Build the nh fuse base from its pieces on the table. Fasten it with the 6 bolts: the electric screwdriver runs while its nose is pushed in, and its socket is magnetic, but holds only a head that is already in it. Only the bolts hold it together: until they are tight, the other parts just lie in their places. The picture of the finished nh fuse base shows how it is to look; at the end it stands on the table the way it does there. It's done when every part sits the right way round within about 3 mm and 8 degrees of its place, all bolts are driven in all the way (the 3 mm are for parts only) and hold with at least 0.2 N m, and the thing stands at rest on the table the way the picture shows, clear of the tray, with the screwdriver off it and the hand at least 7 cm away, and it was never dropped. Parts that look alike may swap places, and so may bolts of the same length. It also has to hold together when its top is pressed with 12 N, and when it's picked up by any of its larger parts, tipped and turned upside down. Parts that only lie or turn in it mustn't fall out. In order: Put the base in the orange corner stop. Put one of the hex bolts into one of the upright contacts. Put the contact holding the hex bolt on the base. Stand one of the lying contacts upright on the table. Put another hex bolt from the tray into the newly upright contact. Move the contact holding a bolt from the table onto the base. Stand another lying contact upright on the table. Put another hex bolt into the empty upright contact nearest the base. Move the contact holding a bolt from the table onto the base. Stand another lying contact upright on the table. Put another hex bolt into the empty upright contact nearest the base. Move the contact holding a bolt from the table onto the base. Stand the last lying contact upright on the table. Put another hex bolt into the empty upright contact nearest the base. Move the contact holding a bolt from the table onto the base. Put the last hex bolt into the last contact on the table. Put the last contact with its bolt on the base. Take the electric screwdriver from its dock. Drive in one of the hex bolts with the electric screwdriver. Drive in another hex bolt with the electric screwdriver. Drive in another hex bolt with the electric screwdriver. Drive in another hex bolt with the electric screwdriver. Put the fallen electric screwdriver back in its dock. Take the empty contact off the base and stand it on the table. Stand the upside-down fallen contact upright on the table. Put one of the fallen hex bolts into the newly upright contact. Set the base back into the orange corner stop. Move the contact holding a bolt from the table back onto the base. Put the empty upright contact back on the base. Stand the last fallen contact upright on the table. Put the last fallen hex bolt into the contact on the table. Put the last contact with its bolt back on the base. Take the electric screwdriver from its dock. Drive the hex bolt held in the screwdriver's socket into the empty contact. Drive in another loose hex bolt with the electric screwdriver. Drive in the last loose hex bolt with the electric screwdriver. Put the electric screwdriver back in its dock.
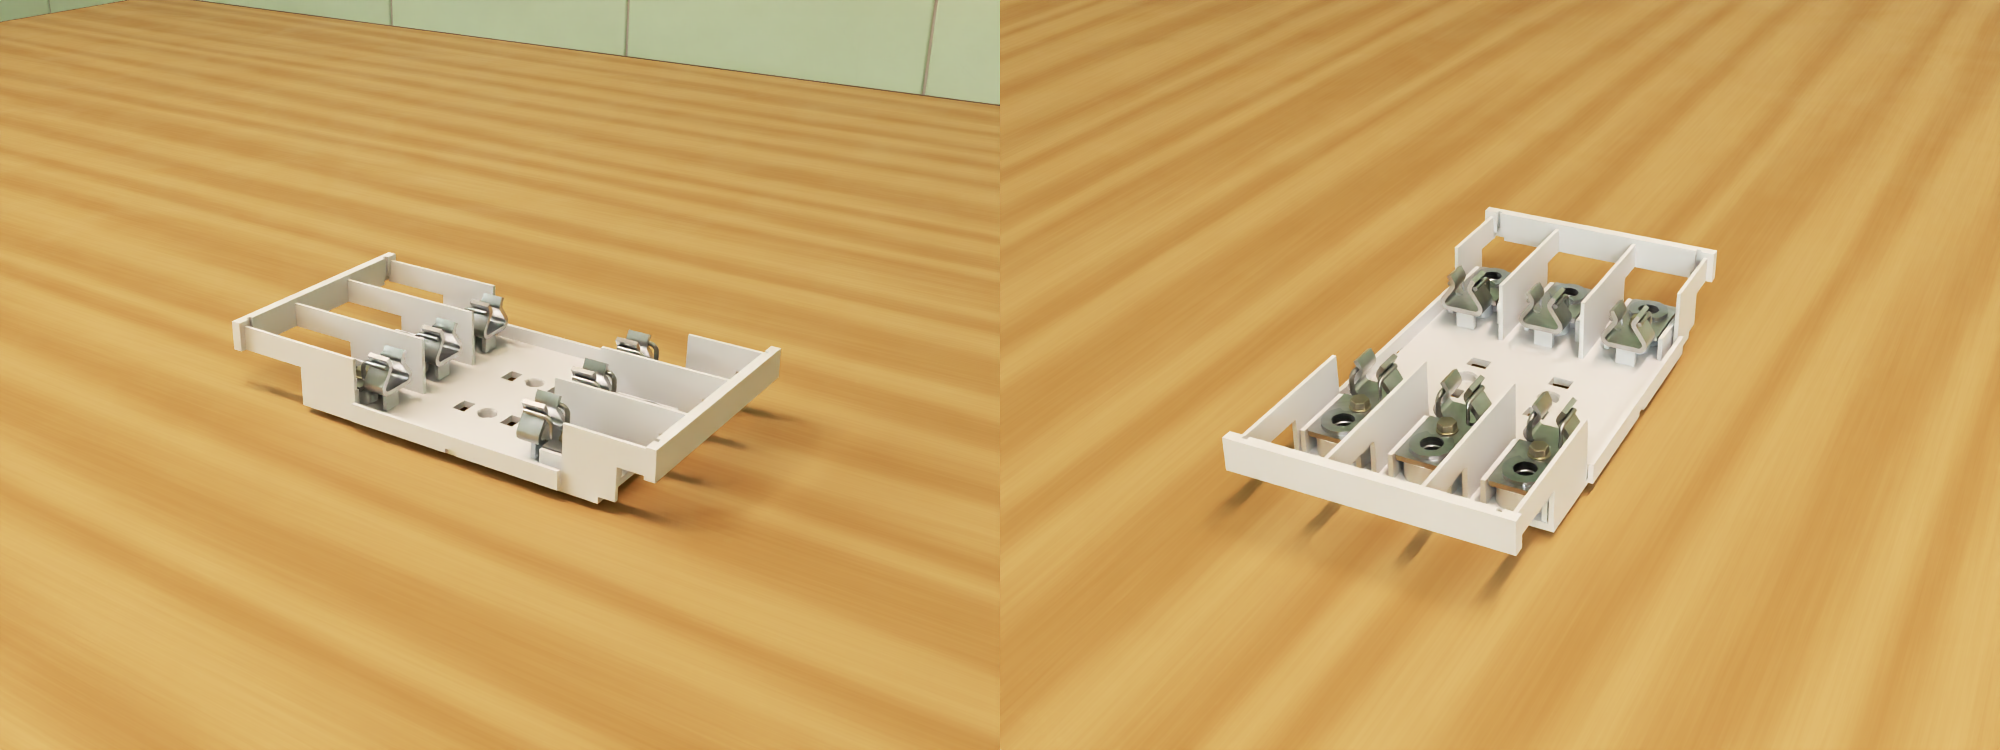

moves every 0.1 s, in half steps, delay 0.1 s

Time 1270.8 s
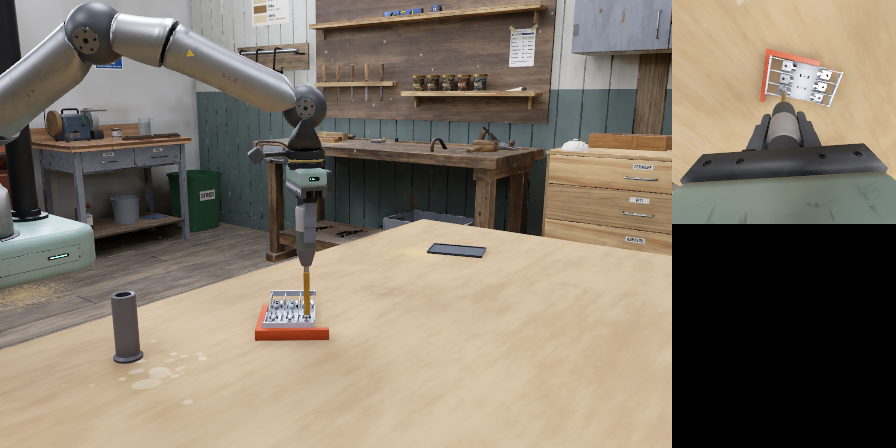C513 R488565512501600500468500595036e402476507

hold
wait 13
R500498502
hold
hold
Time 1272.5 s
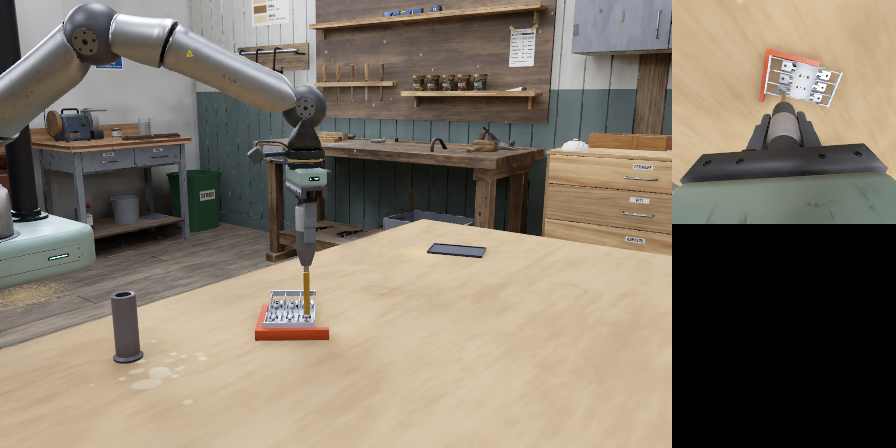C513 R488565512501600500468500595036e402476507

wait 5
B500498501
hold
hold
hold
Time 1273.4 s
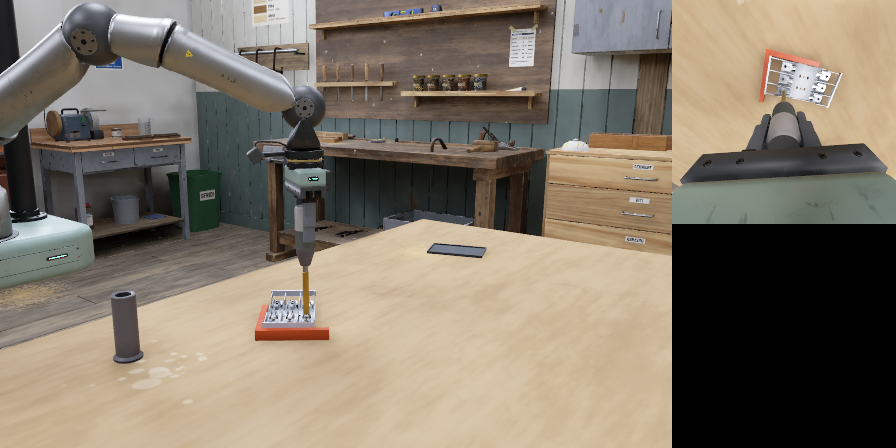C513 R487565512501600500468500595036e402476506

hold
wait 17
R500500500
R500506500
R500512500e500514500
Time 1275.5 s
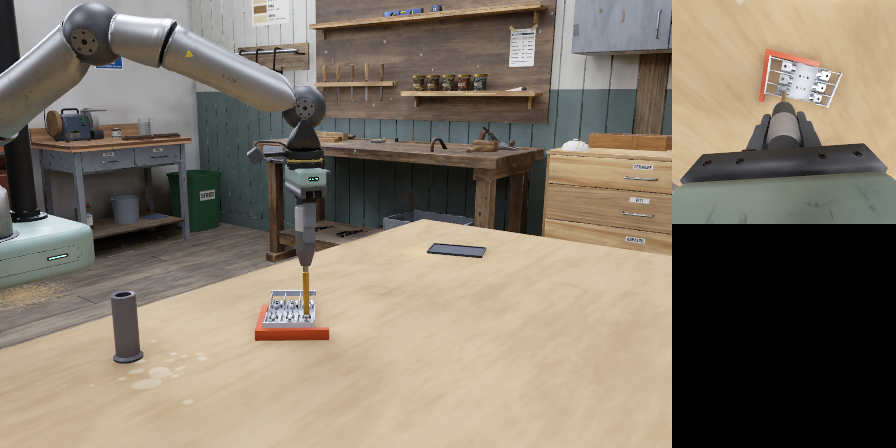C513 R487565512501600500468500595036e402476506

hold
hold
R500500500
hold
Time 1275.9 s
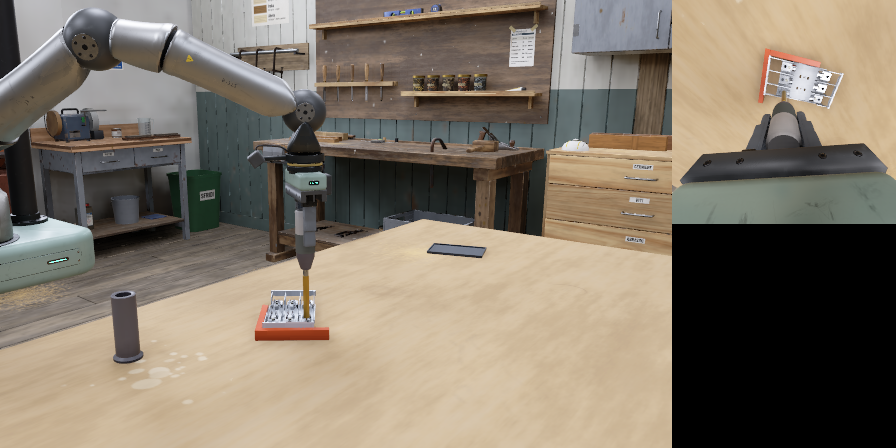C513 R487567512501600500468500595036e402478506

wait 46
R500502500
R500510500e500512500
R500522500
R500526500e500524500
R500522500
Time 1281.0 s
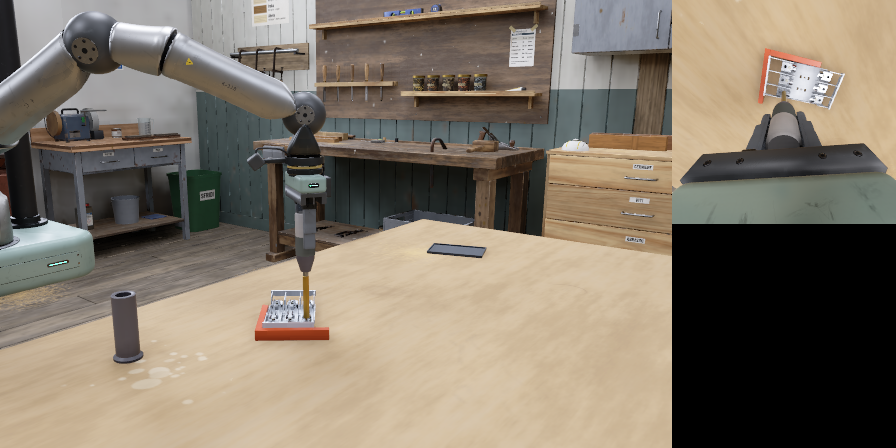C513 R487568512501600500468500595036e402480506

hold
hold
hold
hold
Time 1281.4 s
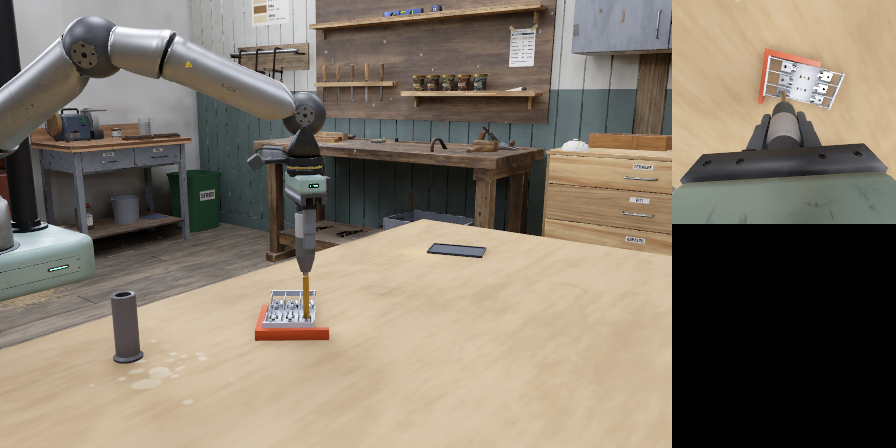C513 R487568512501600500468501595036e401481507

hold
hold
hold
hold
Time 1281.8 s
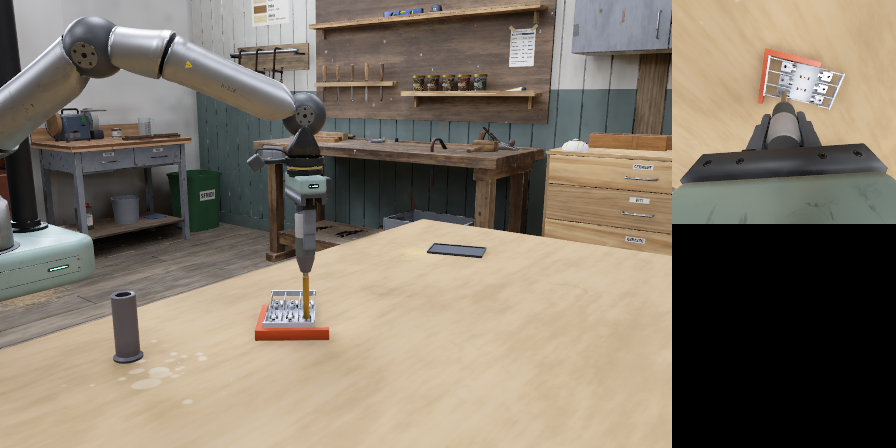C513 R487568512501600500468501595036e401481507

hold
hold
hold
hold
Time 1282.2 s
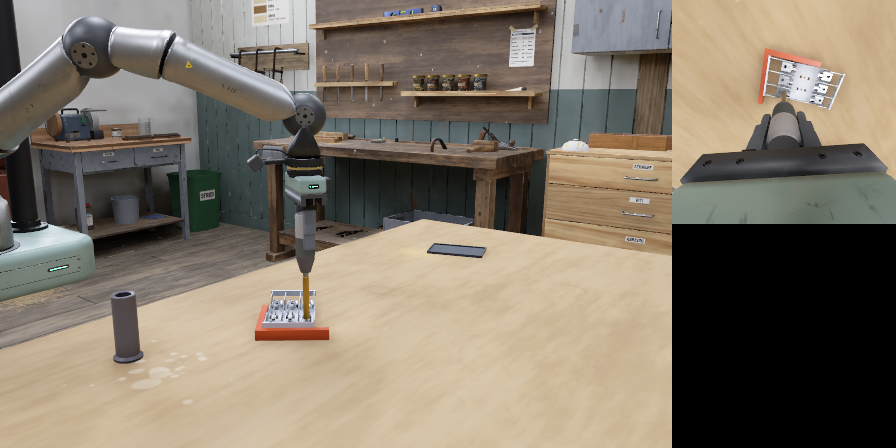C513 R487568512501600500468500595036e401481507

hold
hold
hold
hold
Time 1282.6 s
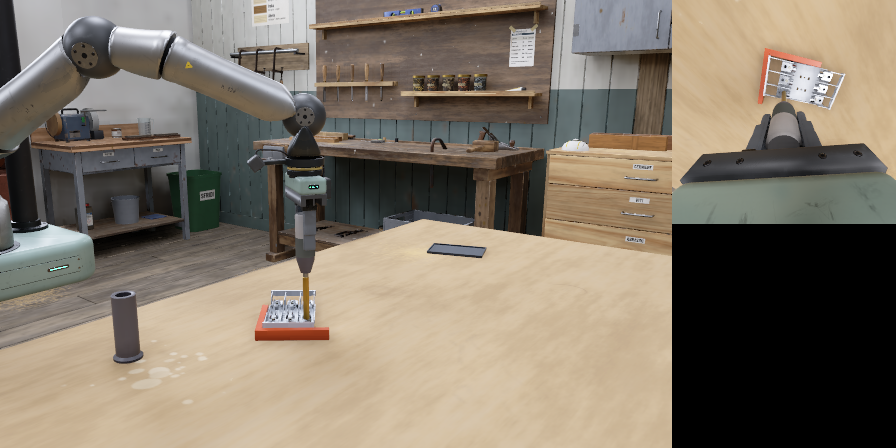C513 R487568512501600500468500595036e401482507

hold
hold
hold
hold
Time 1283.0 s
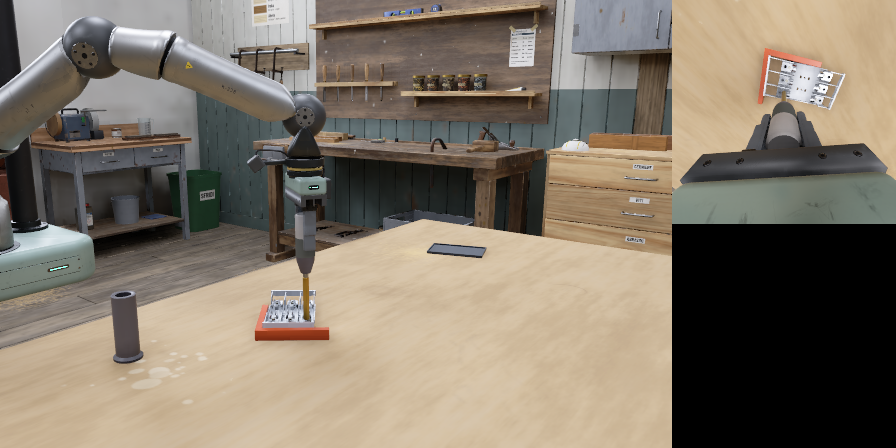C513 R487569512501600500468500595036e401482507

hold
hold
hold
hold
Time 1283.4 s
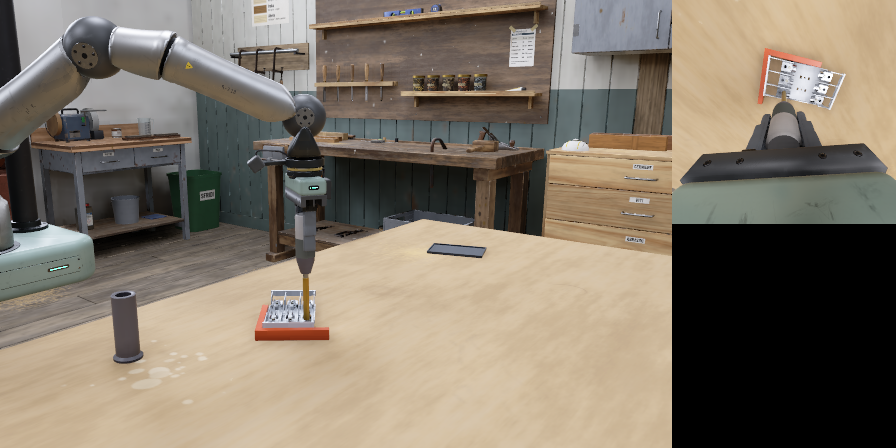C513 R487569512501600500467500594036e401482507

hold
hold
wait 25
R500516496502500500500
R495516486512500495500
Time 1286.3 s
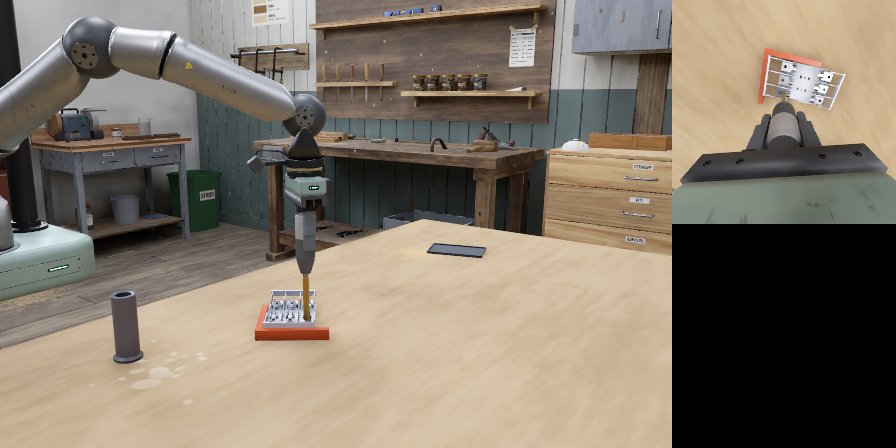C513 R487569512501600500468500595036e401482507

R491516474520500491500
R491516470524500491500
R493516474522500493500
R495516484512500495500
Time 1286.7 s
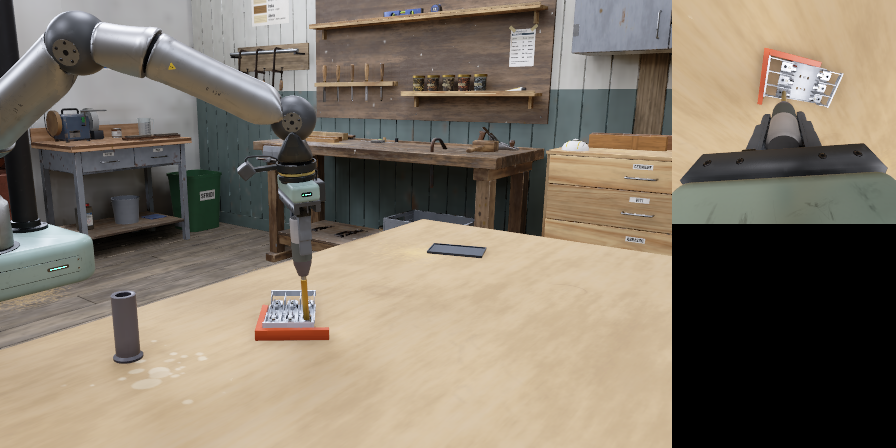C513 R485569507506599516467487594036e397481495

hold
hold
hold
hold
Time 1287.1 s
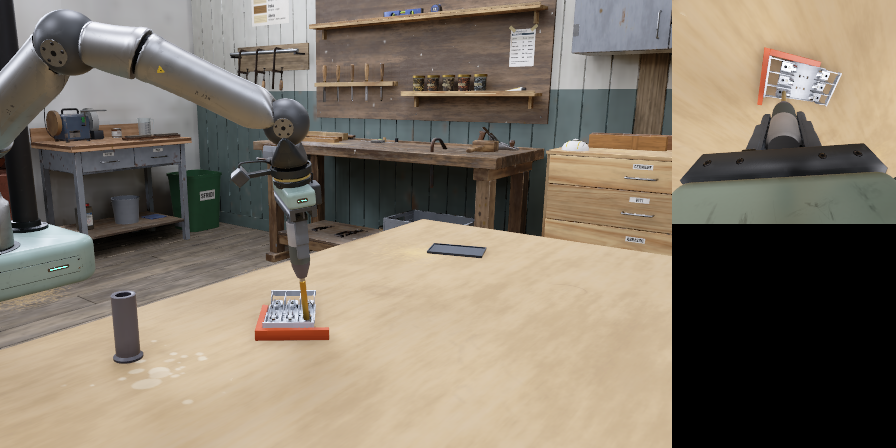C513 R485569506508598519467485593036e396481494

hold
hold
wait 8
R500514496504500498500
R493520480516500493500
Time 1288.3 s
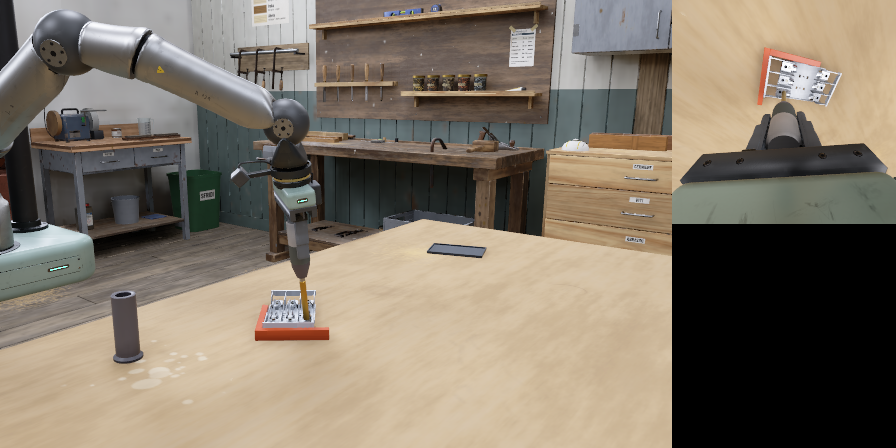C513 R485569506508598519467484593036e396481494

R489526468528500489500
R486528467532502489500
R491524474526502491500
R493514486514500493500
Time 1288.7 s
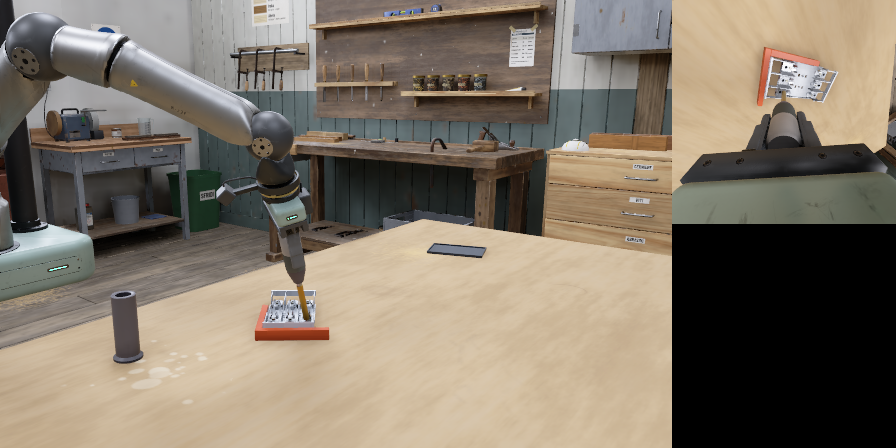C513 R483571499515591538465469589036e391484481

R498506496
R500498500500500500500
R500492500
R498488498
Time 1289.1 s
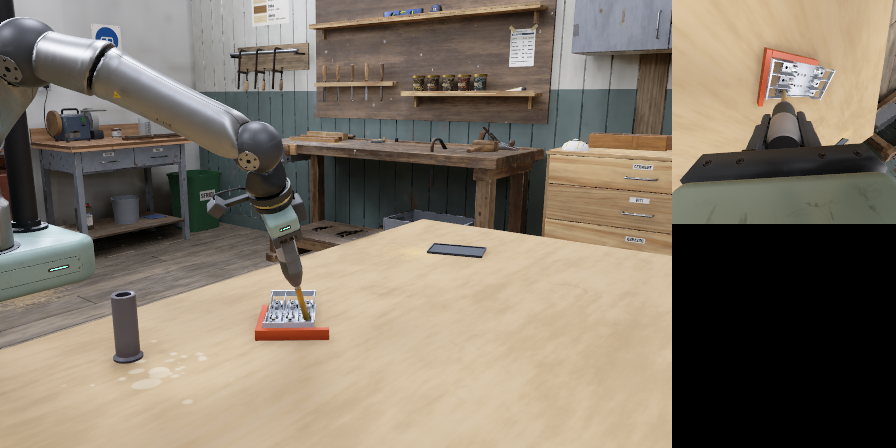C513 R482571497517588544464464586036e388485476

R498482496
R496476490
R493472486
R493470484
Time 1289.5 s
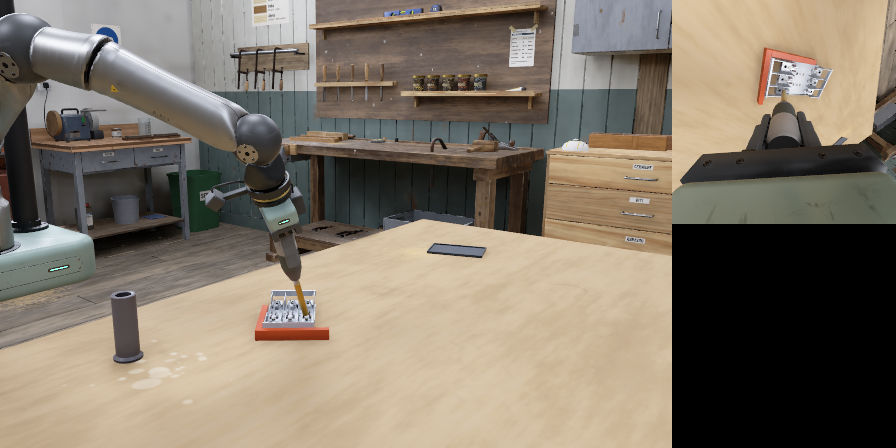C513 R481568496517588544464464586036e387484476

R495476484
R498488492
hold
R500498500
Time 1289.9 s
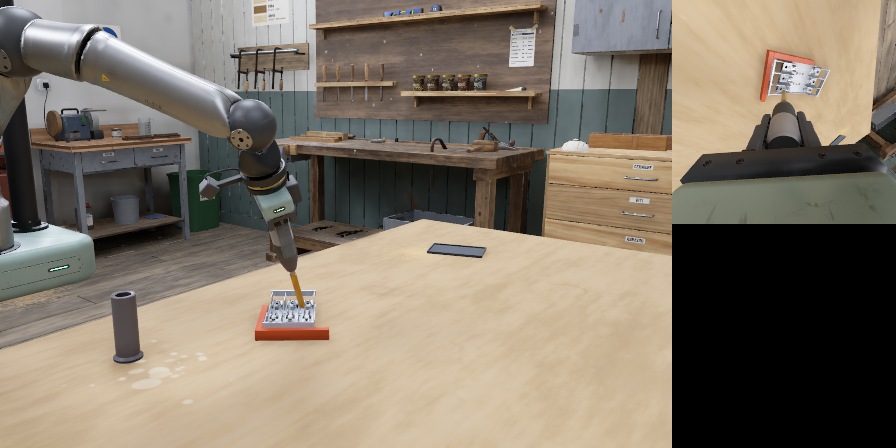C513 R480563493517588544464464586036e385482476

hold
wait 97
R492488498
R482472495496498500500
R462462492492494502500
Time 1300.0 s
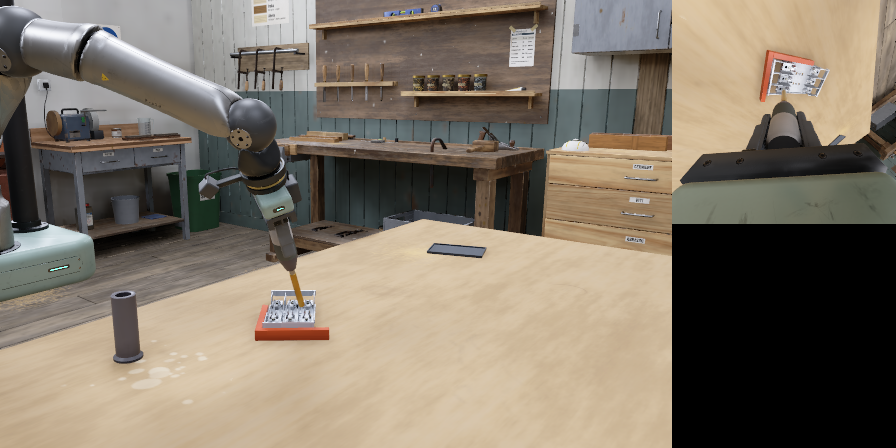C513 R479562493517588544464464586036e384481476

R441462489488492505500
R429464485486490505500
R425464481484490505500
R425466481484490505500
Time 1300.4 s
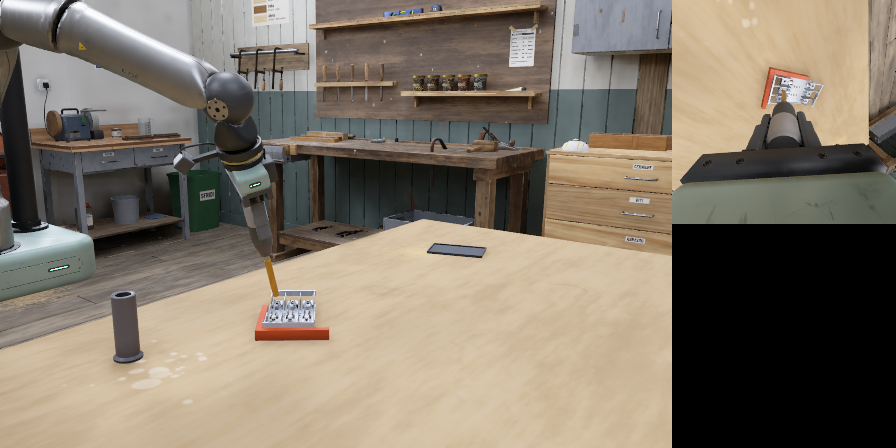C513 R468555490513592537460471587036e376470478

R427468483484490505500
R429468483484490505500
R429466485484490505500
R427466487486490505500
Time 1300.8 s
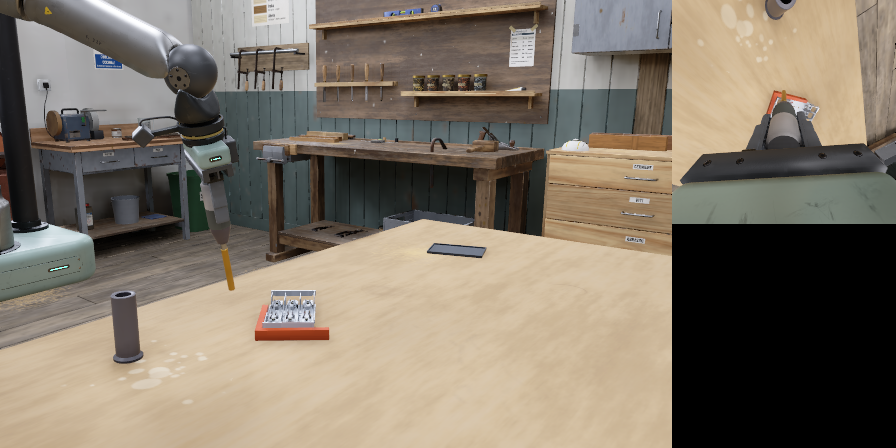C513 R452548486508596526454481587036e364458484

R425468487486490505500
R423470486484490505500
R419472488484490505500
R419472488484490503500
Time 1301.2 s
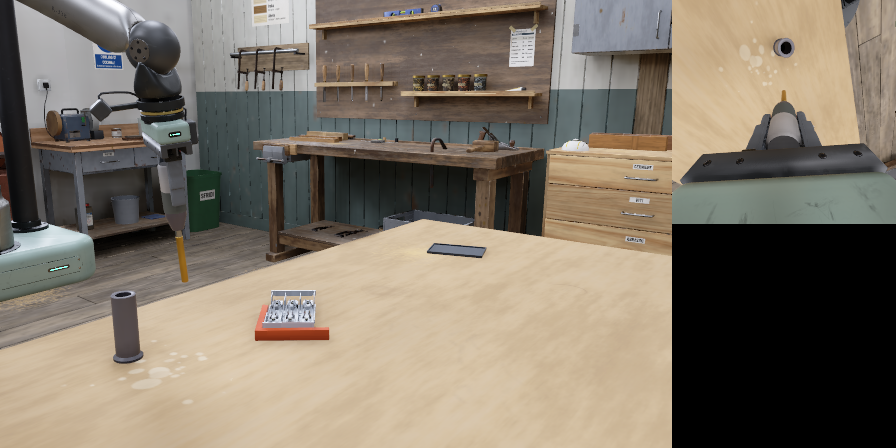C513 R435541483503599515448489585036e351449494

R423474486484490503500
R437482489486492503500
R454496492490494502500
R472508493
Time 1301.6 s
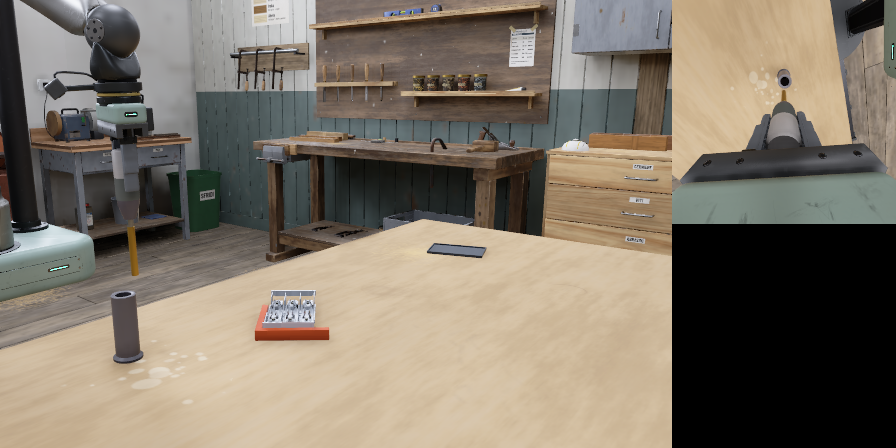C513 R417536480501600502442499582036e339441510

R490516496
R500514498
R502508500
R502504500
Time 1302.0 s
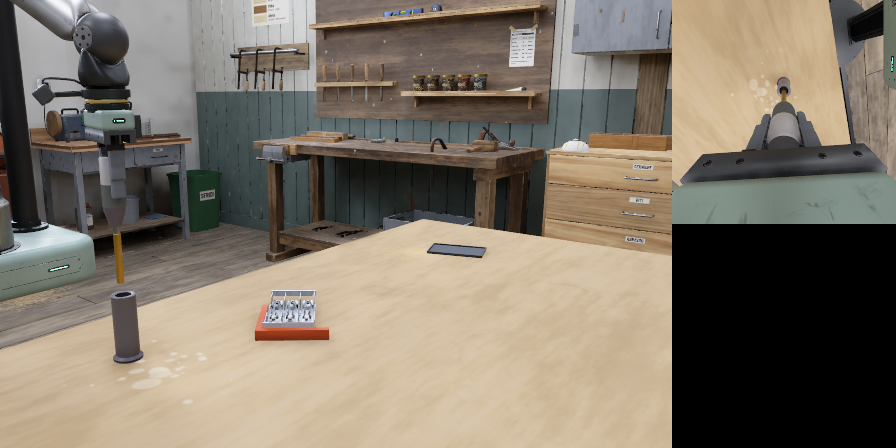C513 R415539480500600501441499581036e339441510

R502502500
hold
R500500500
hold
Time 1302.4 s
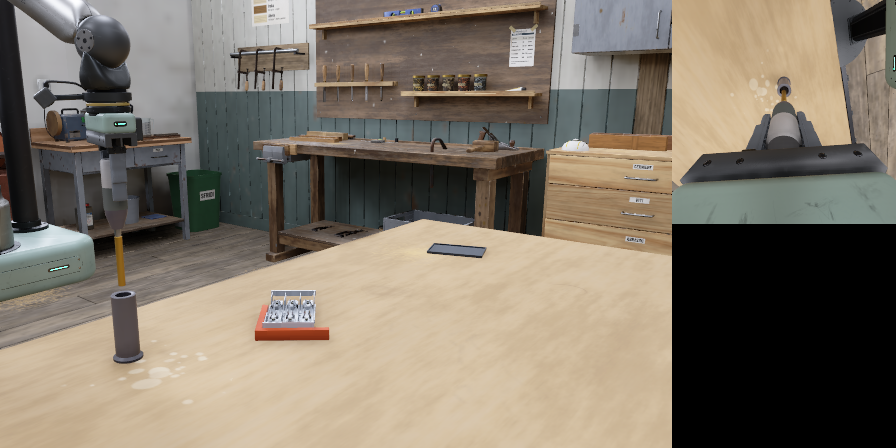C513 R415540480500600501441499581036e339441509

hold
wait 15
R500500500
R500518502
R500538502
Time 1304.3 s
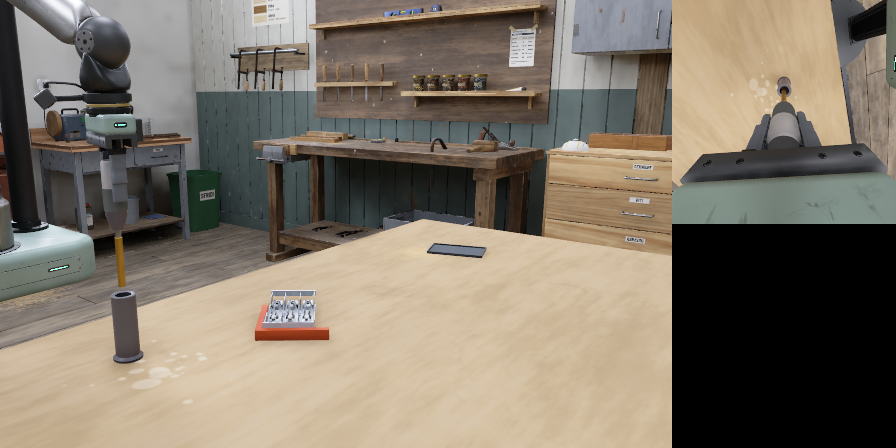C513 R415541480501600501442500581036e340441509

R502550502
R502554504
R502556502e516514463
R504554500
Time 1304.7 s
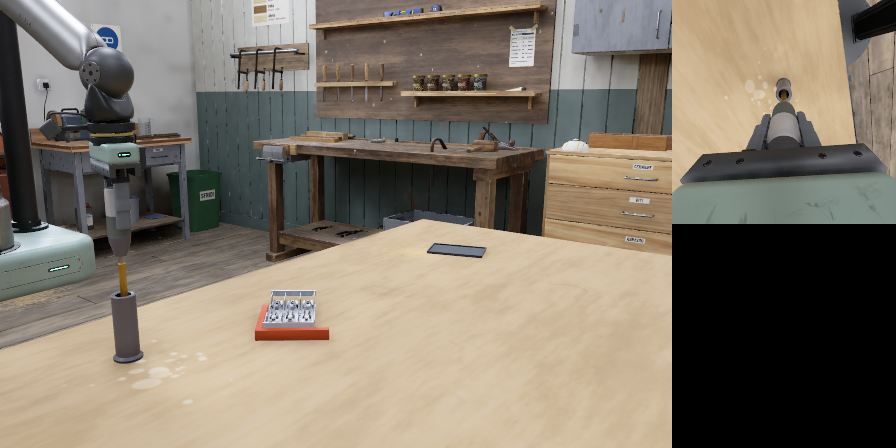C513 R415553480500600501442499581036e343443503

R502554500
R502552500
R500540498
R500528500500498498500
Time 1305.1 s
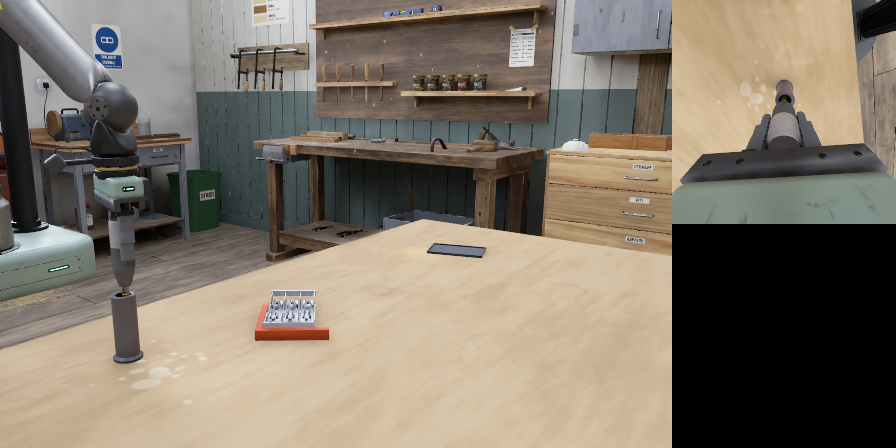C513 R416565480500600501442499581036e348447495

R500518502
R500512500
R498514500
R498516502
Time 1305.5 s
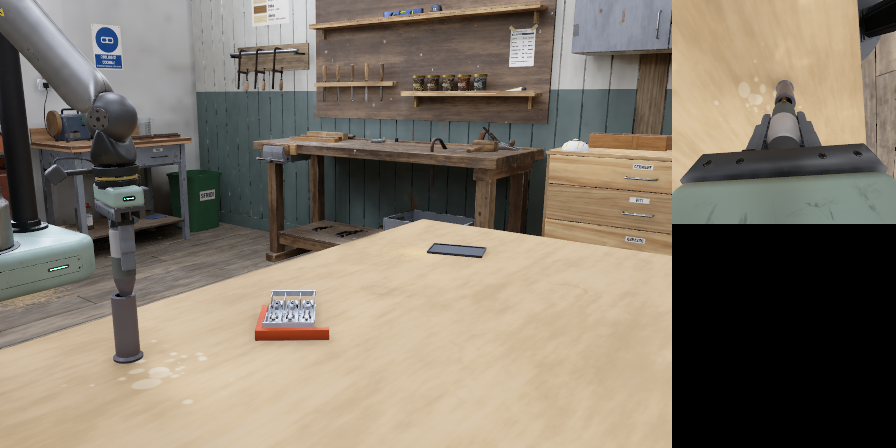C513 R416568480501600501441500581036e350448493

hold
hold
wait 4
R498516502500500502522
R498518502
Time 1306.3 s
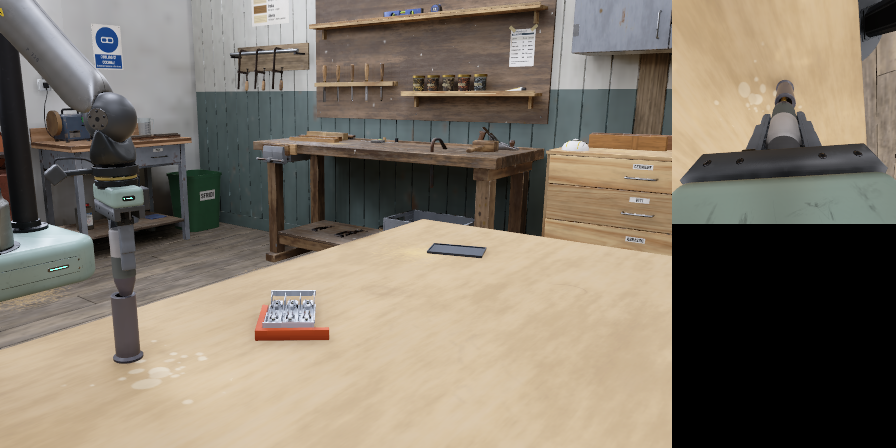C513 R416568480502600501441501581036e350448494

hold
R500504500
hold
R500486500
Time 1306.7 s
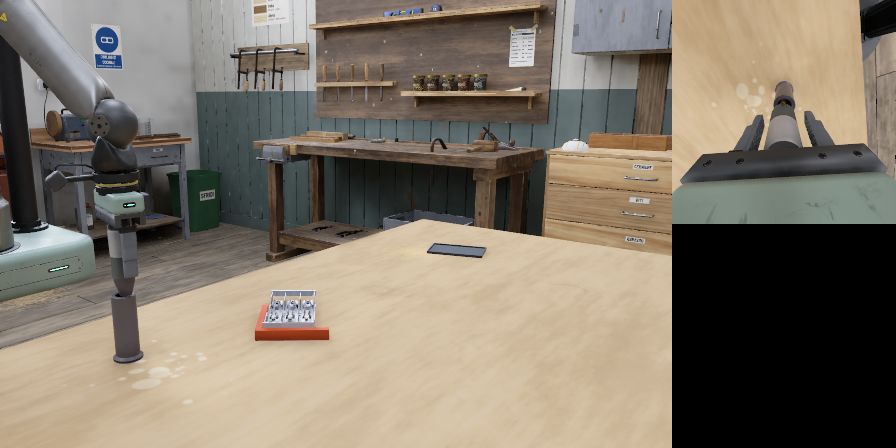C513 R416570480501600501441500581058e351449493

R500466500
R500446500
R502432498
R500430500
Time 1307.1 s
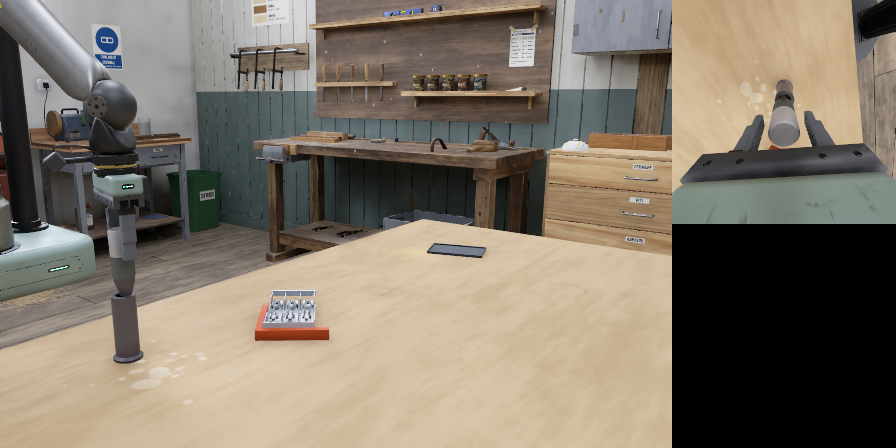C513 R416559480501600500441500581058e346446498

R498442500
R500458500
R498472500
R498482500
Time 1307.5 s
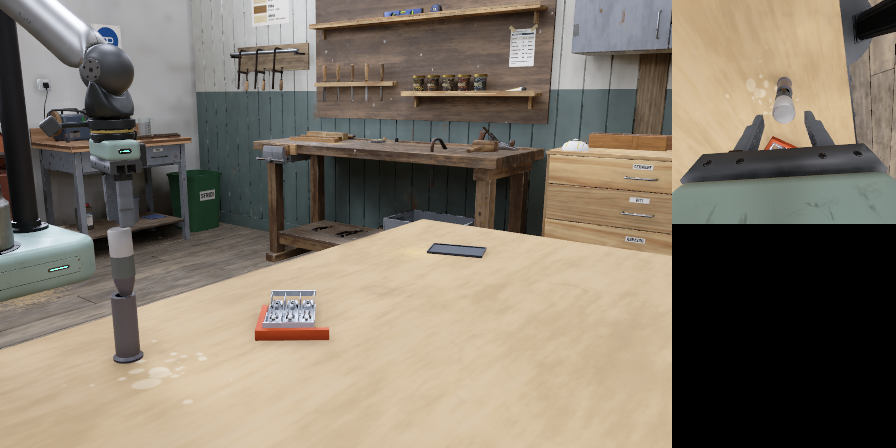C513 R416549480501600501441500581058e342443503

hold
hold
hold
hold
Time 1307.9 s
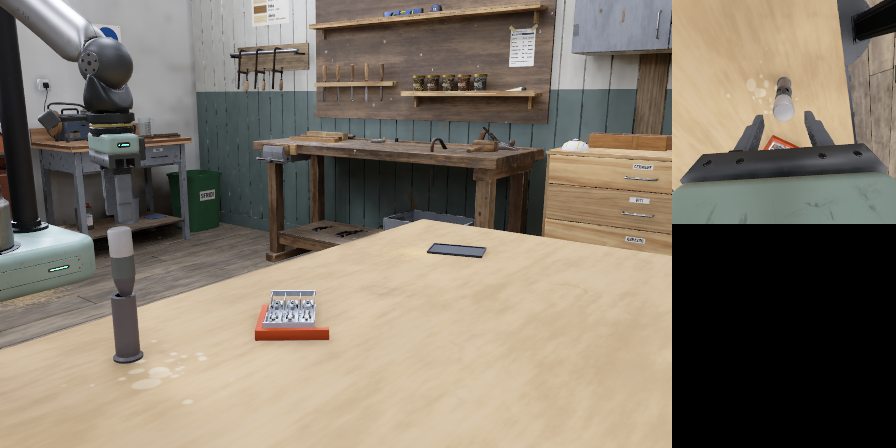C513 R415548480501600501441500581058e341443505

hold
hold
hold
hold
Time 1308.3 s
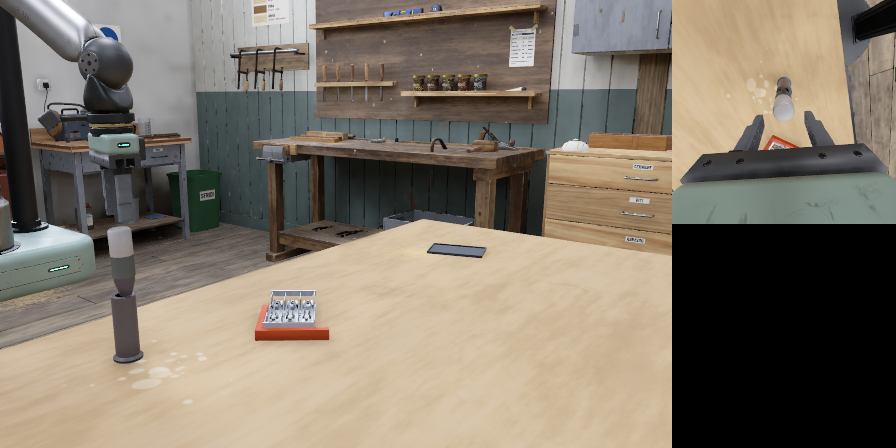C513 R415548480501600501441500581058e341443505

hold
hold
hold
hold
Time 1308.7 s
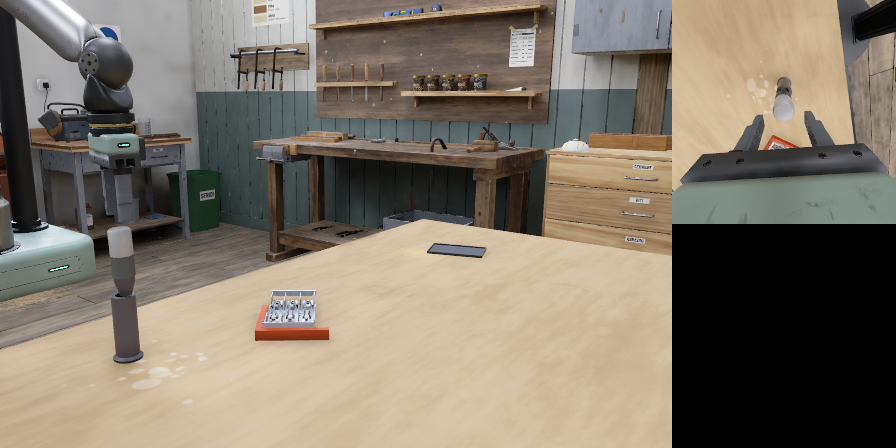C513 R415548480501600501441500581058e341443505

done
